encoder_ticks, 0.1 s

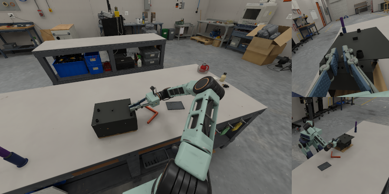R joints 51 71 41 82 31 86 -131, 504 29 174, -14 99 -9, 99 14 0, 14. Torso joints 305. Base. Camera 0 108 691, 72 -25 -65, -32 -95 0
2633,2851,2514,2981,2401,3029,556,14,305,0,0,2048

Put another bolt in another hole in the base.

2632,2855,2512,2979,2400,3028,554,14,305,0,0,2048
